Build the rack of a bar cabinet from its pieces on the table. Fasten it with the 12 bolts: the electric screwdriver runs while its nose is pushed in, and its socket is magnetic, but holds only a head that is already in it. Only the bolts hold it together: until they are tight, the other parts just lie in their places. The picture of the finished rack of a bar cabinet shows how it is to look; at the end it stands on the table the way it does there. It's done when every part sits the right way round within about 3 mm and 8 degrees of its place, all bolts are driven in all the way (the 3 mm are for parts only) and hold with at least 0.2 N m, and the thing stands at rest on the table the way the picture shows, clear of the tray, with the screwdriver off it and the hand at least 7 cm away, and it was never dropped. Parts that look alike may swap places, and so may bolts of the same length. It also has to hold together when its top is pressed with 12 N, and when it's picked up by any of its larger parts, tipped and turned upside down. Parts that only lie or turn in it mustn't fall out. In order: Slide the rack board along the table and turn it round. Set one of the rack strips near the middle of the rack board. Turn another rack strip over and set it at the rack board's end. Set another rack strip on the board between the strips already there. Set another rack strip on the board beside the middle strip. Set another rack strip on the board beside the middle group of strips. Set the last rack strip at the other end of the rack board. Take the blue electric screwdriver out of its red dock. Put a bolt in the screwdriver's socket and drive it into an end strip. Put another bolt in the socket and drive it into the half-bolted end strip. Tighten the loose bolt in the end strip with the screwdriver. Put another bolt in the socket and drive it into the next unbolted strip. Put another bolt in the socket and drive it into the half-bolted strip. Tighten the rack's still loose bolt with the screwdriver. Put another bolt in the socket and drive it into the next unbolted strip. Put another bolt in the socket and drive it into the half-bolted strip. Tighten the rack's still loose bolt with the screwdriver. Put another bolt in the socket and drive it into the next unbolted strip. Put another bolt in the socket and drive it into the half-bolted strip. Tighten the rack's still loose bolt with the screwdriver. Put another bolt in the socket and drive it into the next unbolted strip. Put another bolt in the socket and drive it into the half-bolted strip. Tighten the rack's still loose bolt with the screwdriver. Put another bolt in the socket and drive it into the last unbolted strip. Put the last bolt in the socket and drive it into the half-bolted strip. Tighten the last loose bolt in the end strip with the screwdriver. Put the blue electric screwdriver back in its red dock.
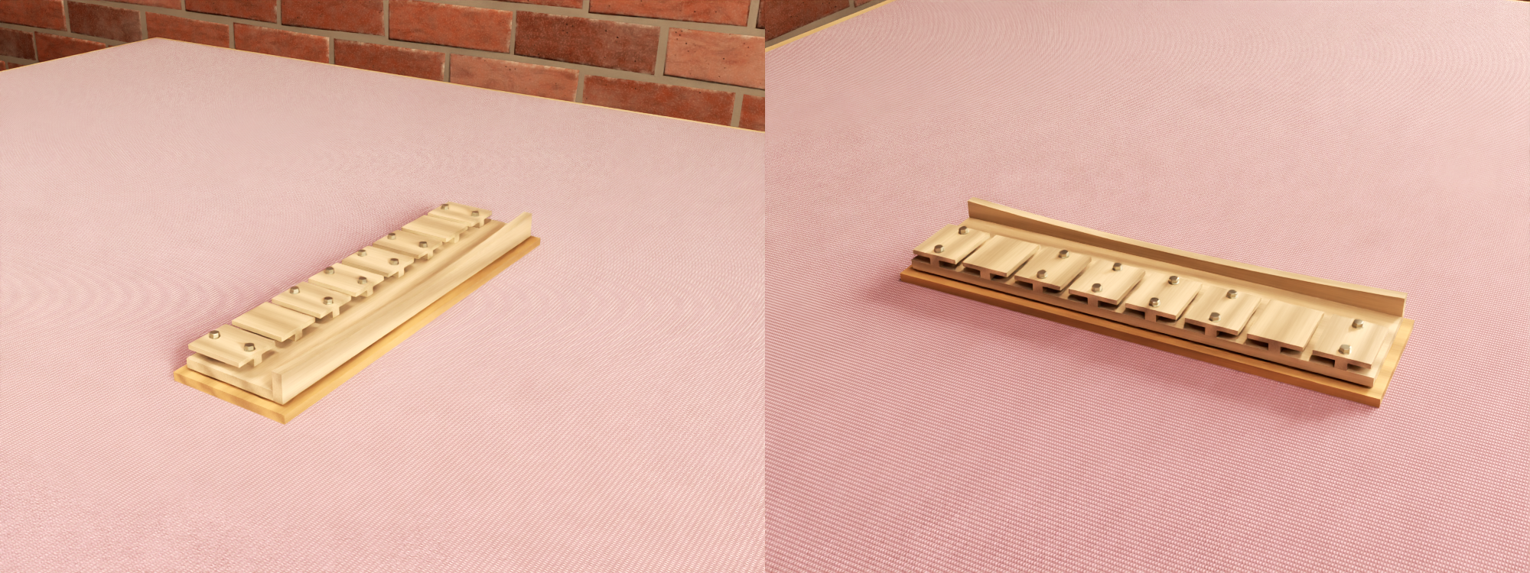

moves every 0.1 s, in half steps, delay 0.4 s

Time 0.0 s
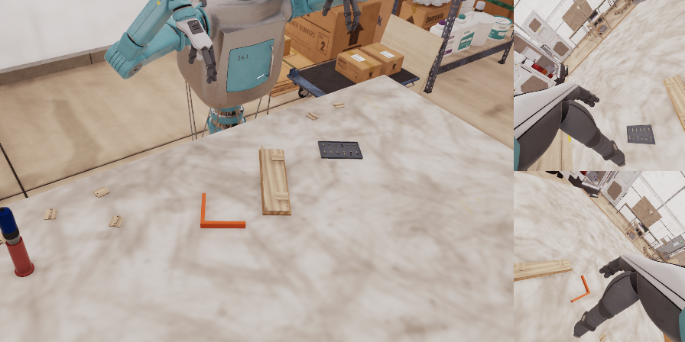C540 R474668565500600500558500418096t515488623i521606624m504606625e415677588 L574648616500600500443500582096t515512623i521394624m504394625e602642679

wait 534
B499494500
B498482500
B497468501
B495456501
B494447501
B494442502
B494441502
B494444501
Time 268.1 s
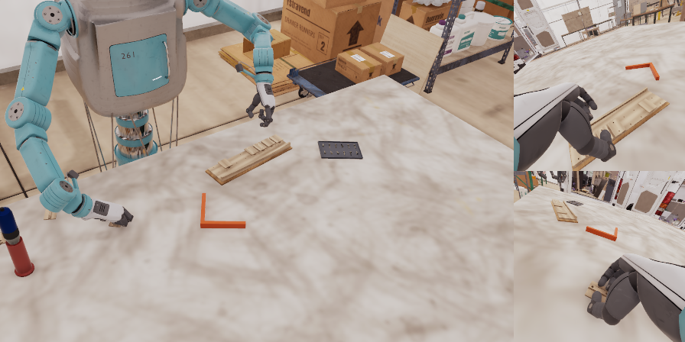C540 R416764505504591540599500490004t518533606i518561608m507544574e354701542 L516736598467591476443500582030t516484607i516422607m507457574e514697703

Rt500498499i500499499
Rt500500499i500498498m500500498
Rt501501498m500500497
Rt501503499i501497499m500500497
Rt501504499i501496499m500500497
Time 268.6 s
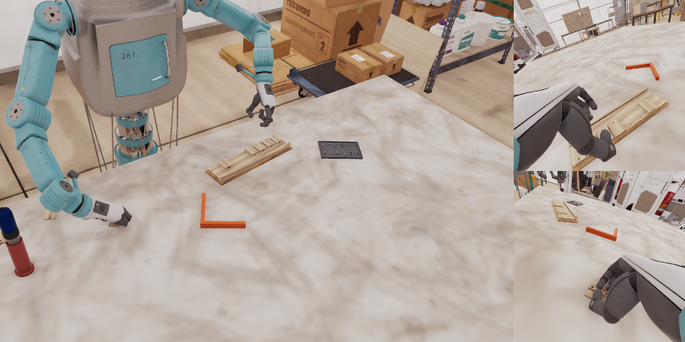C540 R417764505504591540599500490000t518536606i519555609m507544574e354701542 L516736599467591476443500582030t516484607i516422607m507457574e514697703

Ri501496498m500500497
Rt500505498i500495498m500500497
Rm500500497
Rm500500497
Ri501495497m500500497
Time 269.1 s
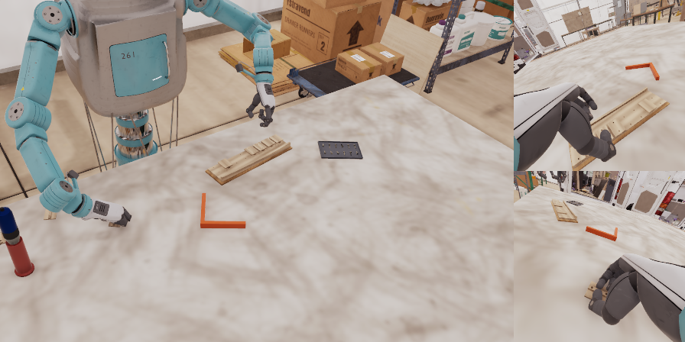C540 R416764505504591540599500490000t518536606i519554608m507544570e354701542 L516736598467591476443500582030t516484607i516422607m507457574e514697703

Rm500500497
Rm500500497
Rm500501498
hold
Rm500501499
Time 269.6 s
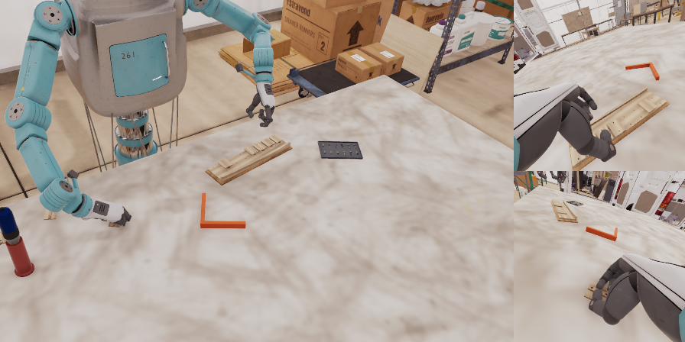C540 R416764505504591540599500490000t518536606i519554608m507544566e354701542 L516736598467591476443500582030t516484607i516422607m507457574e514697703

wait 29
R500498500 L497498498500496504500
R500492500 L492496493497492510500
R500482500501500498500t500505498 L486490488497486519500
R502472501 L478486481494476531500
R508464507506502494500 L472484473493468542500
R518458517514504492500 L466484467492464551500
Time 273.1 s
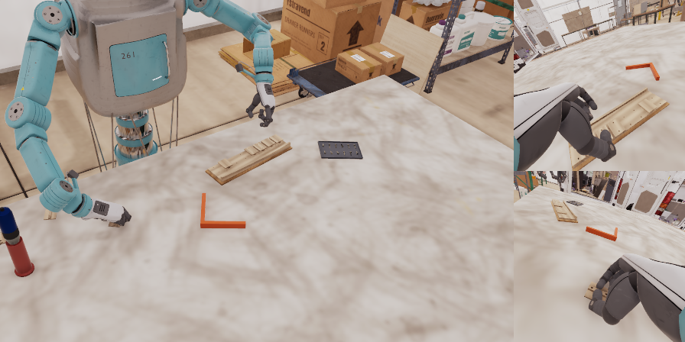C540 R416764505504591540599501490000t518536606i519554608m507545563e354701542 L516735598466591476442500582030t516484607i516422607m507457574e514697703

R528454527522506485500e491498500 L464482466492464555500
R541450537530510480500 L461484467494464556500
R551452544534514475500 L460486469496466557500
R558454548536516472500 L461490467497468560500
R557456550538518468500 L462496465497470563500
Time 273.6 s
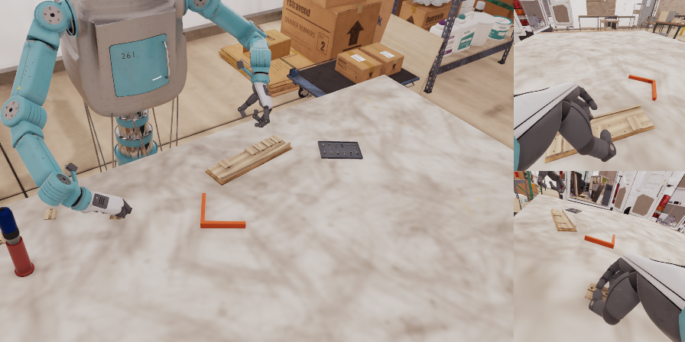C540 R418756507508589545599497488000t517536606i519554608m507545563e351701542 L509731592447576461427484567030t516484607i516422607m507457574e510705699

R556458552541522468500 L462498465499472564500
R557460554541526468500 L462500465499476564500
R559460558540528465500 L461500467499480564500
R563460560542528461500 L461500467501482564500
R564460558545530461500 L459500466502484567500
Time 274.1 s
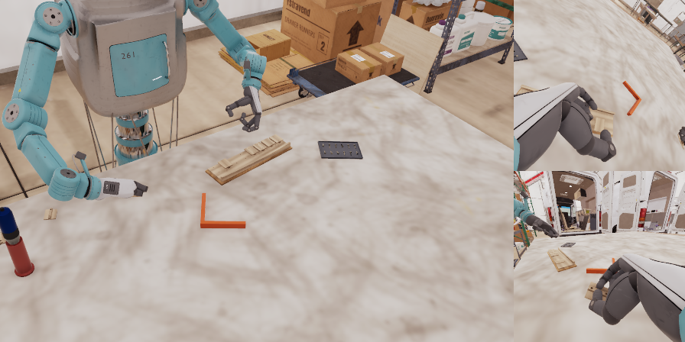C540 R433742519533567566594481473000t517536606i519554608m507545563e350706546 L498727582431539439430445545030t516484607i516422607m507457574e500717691

R562462557544530462500e520556584 L458498465501486564500
R561464559541528463500 L458498465501488560500
R559470558534522468500 L457498467501492548500
R558478553525518475500 L458498468500494537500
R554488543516512484500 L464498471501496523500
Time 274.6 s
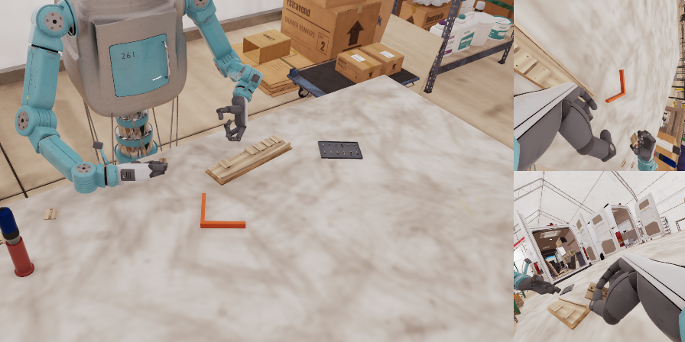C540 R450730534565524572575470441000t517536606i519554608m507545563e350720563 L488725572433497426466412535030t516484607i516422607m507457574e487726683

R547494535 L468500475500498512500
R535498524503500499500 L476500482
R524500515 L483500489e503498495
R513500510500500500500 L492500493
hold
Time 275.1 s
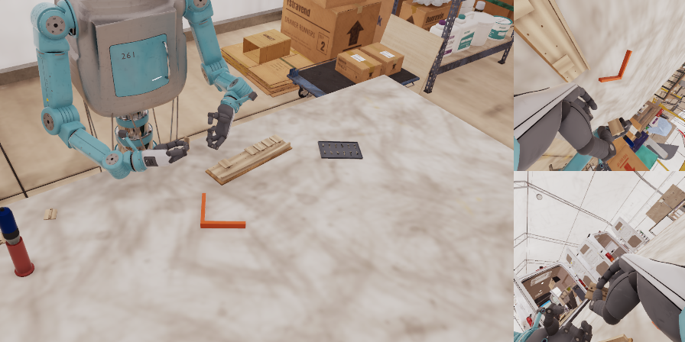C540 R466721548579487559555473421000t517536606i519554608m507545563e360730584 L477723563445472421502406533030t516484607i516422607m507457574e477730675

hold
hold
hold
hold
hold
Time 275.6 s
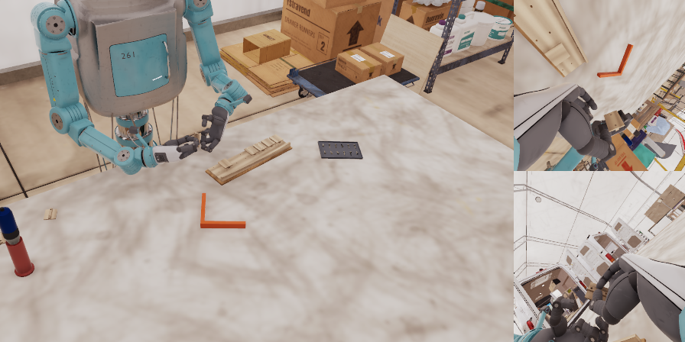C540 R471721552579486559554473420000t517536606i519554608m507545563e365730586 L474723560446471421503406533030t516484607i516422607m507457574e476730674

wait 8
Ri501494496
hold
hold
hold
hold
hold
hold
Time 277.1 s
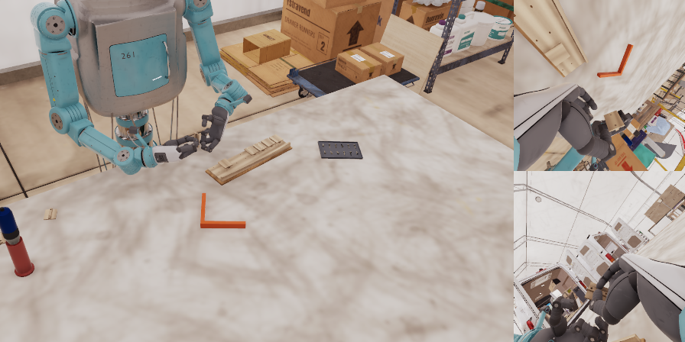C540 R471721552579486559554473420000t517536606i519554608m507545563e364730586 L474723560446471421503406533030t516484607i516422607m507457574e476730674

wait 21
L498500499
L498500495498500499500
L496498486497500498500
L496496475494500499500
L492496468492500498500e513496480
L491494467490500497500e521494482
L490496469490500497500
L489496478e506498485
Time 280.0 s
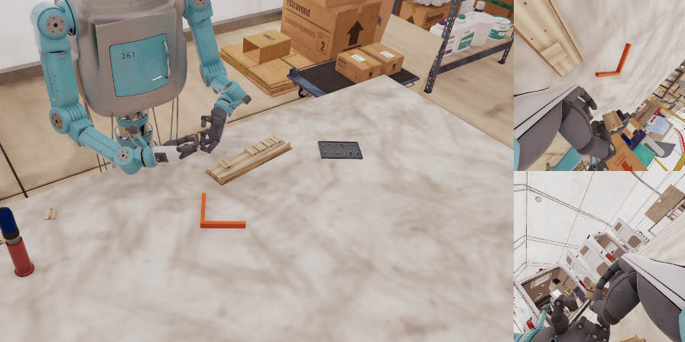C540 R471721552579486559554473420000t517536606i519554608m507545563e364730586 L473723558445470422502406535030t516484607i516422607m507457574e475730673

L489494487e511496492
L492496493500500500500e514496499
hold
L498500499
hold
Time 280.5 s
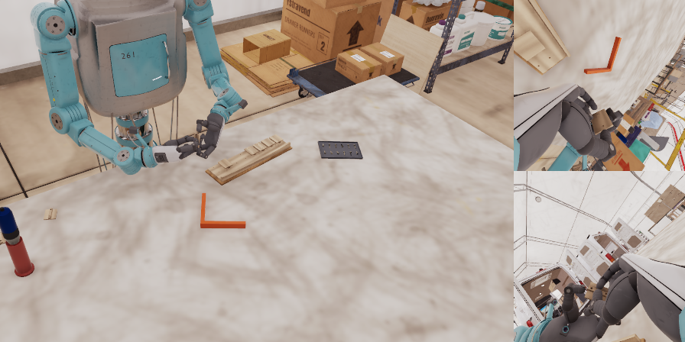C540 R471721552579486559554473420000t517536606i519554608m507545563e364730586 L470721551445465424500409541030t516484607i516422607m507457574e478729667

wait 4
Lt500498499i500503500
Lt500496499i500505500
Lt500495499
Lt501495500i501505500
Li500499500
Lt500501500i500501500
